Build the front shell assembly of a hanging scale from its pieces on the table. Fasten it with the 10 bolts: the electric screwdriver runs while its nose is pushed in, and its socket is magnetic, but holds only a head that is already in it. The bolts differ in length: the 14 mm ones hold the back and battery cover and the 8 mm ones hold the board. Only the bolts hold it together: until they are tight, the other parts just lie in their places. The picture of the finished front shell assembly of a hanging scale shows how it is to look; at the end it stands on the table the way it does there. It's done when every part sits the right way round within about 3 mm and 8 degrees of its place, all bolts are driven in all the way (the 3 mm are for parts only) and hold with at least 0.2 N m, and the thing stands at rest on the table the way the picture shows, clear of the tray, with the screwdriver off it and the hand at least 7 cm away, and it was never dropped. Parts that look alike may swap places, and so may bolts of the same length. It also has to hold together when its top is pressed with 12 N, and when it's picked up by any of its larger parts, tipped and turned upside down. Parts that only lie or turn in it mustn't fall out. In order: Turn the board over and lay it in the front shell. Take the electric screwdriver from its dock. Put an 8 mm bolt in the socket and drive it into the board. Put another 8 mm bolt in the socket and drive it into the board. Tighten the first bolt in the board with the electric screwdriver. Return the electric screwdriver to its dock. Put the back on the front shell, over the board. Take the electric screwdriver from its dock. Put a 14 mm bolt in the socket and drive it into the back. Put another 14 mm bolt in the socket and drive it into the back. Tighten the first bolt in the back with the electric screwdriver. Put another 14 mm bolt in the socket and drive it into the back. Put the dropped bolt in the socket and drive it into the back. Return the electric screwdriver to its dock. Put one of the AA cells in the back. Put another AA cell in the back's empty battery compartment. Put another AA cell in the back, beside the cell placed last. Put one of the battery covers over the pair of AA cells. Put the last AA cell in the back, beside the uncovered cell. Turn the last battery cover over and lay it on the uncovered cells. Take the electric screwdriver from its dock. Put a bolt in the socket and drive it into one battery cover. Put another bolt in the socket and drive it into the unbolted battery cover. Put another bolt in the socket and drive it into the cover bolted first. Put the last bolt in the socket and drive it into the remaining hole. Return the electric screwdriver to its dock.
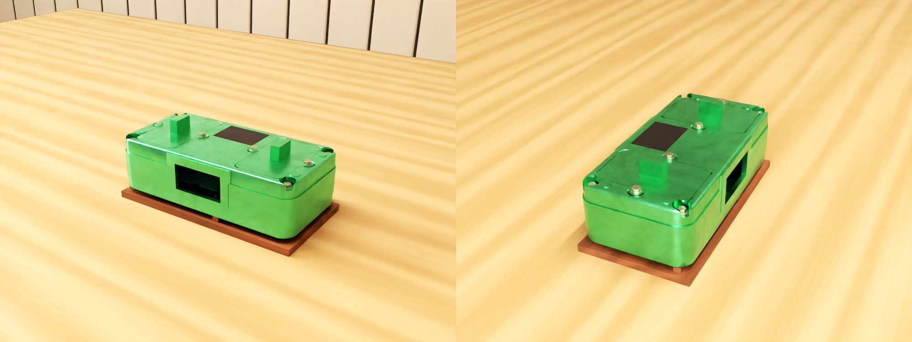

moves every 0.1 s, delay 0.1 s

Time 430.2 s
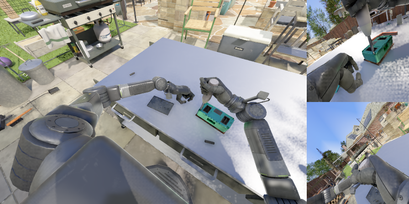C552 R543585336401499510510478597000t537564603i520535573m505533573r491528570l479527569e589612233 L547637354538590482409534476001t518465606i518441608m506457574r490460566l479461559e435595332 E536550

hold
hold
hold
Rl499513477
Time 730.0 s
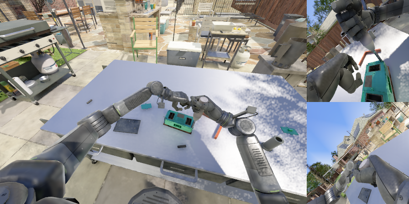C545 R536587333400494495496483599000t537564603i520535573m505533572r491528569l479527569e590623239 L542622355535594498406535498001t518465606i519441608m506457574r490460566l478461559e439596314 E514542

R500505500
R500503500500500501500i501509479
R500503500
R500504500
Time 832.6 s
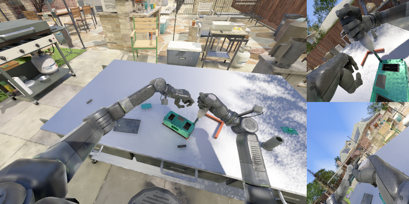C545 R548586338402479497501485599000t537565602i520535572m506533572r491528569l479528568e582626243 L545622359535594498406534498001t518465606i519441608m507457574r490460566l478461560e445593315 E514542

R519500502499500513500
R514500501499500509500
R508500500499500507500l498513478
R503500499
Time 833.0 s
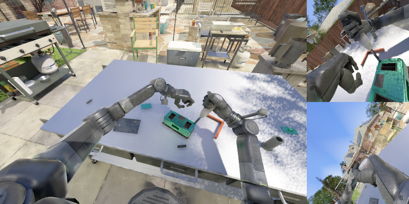C545 R555586339406466498503486599000t537565602i520535572m506533572r491528569l479528568e579627243 L545622359535594498406534498001t518465606i519441608m507457574r490460566l478461560e445593315 E514542

R501500499
Rl499513478
hold
Rt497509495
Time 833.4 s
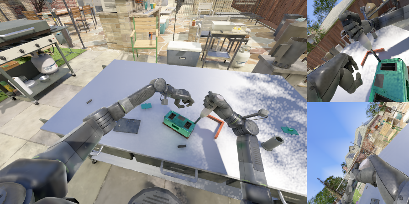C545 R556586339407464498503486599000t536565602i520535572m506533572r491528569l479528568e579627244 L545622359535594498406534498001t518465606i519441608m507457574r490460566l478461560e445593315 E514542

Rl498513478
hold
R499499499
R499498499
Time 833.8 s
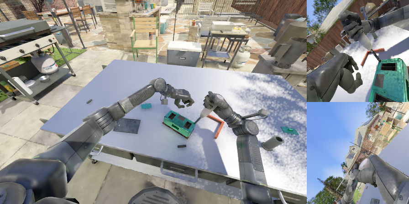C545 R556586339407464498503486599000t537565603i520535572m506533572r491528569l479527568e579627244 L545622359534594498406534498001t518465606i519441608m507457574r490460566l478461560e445593315 E514542

hold
R499498499r499512483
R499497499
Rm499510485
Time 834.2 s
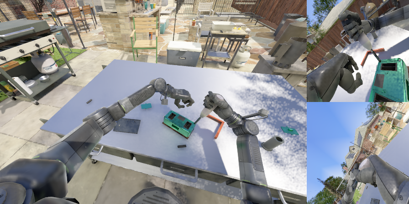C545 R556586339407464498503486599000t537565603i520535572m506533572r491528569l479527568e579627243 L545622359534594498406534498001t518465606i519441608m507457574r490460566l478461560e445593315 E514542

R499496499
hold
R499495499
hold
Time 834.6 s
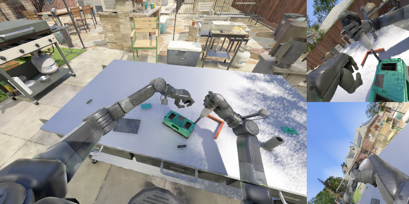C545 R556586339407463498503486599000t537565603i520535572m505533572r491528569l479527568e579627243 L545622359534594498406534498001t518465606i519441608m507457574r490460566l478461560e445593315 E514542

R499494499l499513478
hold
R499494498
hold
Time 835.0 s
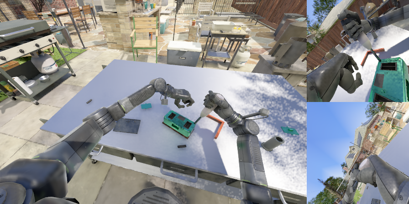C545 R556585339407463498503487599000t537565603i520535572m505533572r491528569l479528568e579627243 L545622359534594498406534498001t518465606i519441608m507457574r490460566l478461560e445593315 E514542

hold
R500497499m500510485
hold
R499497499t498510494
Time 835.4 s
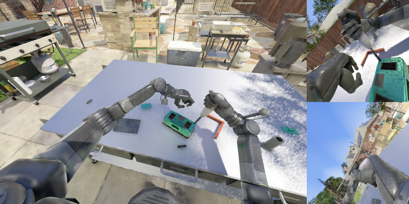C545 R556584339407463498503487599000t537565603i520535572m505533572r491528569l479528568e579627243 L545622359534594498406534498001t518465606i519441608m507457574r490460566l478461560e445593315 E514542

hold
hold
hold
Rt497510493
